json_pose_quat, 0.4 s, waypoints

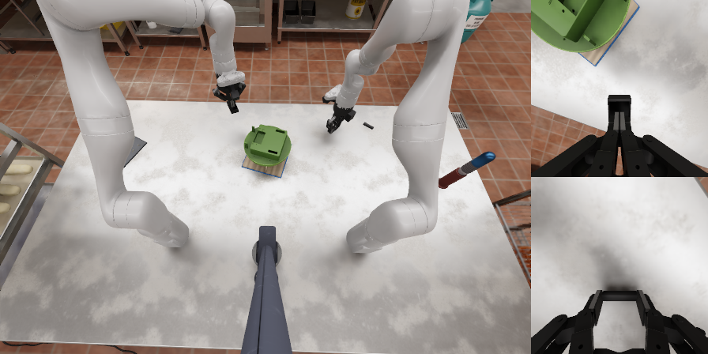R 548 -288 32, 0 0 -100, 69 -73 0, 47. L 548 155 167, 1 0 -100, -41 91 0, 0. Camera -98 2 805, 44 1 -90, 3 -100 0
{"right": {"position": [0.548, -0.288, 0.032], "rotation": [0.001, -0.929, -0.370, 0.000], "gripper": 0.047}, "left": {"position": [0.548, 0.155, 0.167], "rotation": [0.003, -0.208, 0.978, 0.001], "gripper": 0.000}}

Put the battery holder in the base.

{"right": {"position": [0.548, -0.288, 0.033], "rotation": [0.001, -0.929, -0.371, -0.001], "gripper": 0.038}, "left": {"position": [0.464, 0.082, 0.198], "rotation": [0.003, 0.019, 1.000, 0.001]}}
